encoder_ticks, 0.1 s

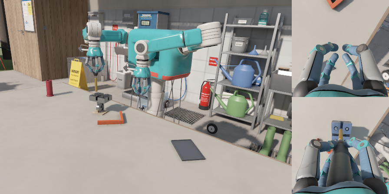R joints 89 21 -63 75 86 -100 -93, 482 -12 244, -1 0 -100, -96 29 1, 24, tips 0 -18 122, 19 0 122, 0 19 122, -19 0 123. L joints 85 72 -86 121 -87 75 -45, 392 269 179, 0 0 -100, -34 -94 0, 16, tips 0 15 123, 15 0 123, 0 -15 123, -15 0 123. Torso joints 440. Base. Camera 1041 986 470, -66 -69 -31, -73 68 6
3059,2287,1335,2898,3030,916,989,24,0,-18,122,19,0,122,0,19,122,-19,0,123,3013,2873,1073,3429,1059,2903,1541,16,0,15,123,15,0,123,0,-15,123,-15,0,123,440,0,0,2048

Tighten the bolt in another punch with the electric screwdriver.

3068,2266,1333,2844,3020,926,957,9,0,12,99,-24,0,83,0,-22,86,25,0,83,3013,2873,1073,3430,1059,2903,1542,16,0,15,123,15,0,124,0,-15,124,-15,0,123,440,0,0,2048
